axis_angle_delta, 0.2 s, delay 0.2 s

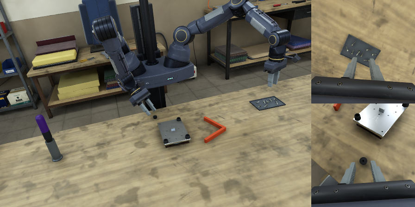R 355 -106 38, 50 42 -76, 64 -77 0, 36. L 504 497 133, 0 0 -100, 34 -94 0, 30. Base. Camera 1398 -246 688, -85 14 -50, 23 97 -12

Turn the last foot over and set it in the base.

right position: 1.3 1.1 -1.6
left position: 0.0 0.0 0.0
base: 0.0 0.0 0.0
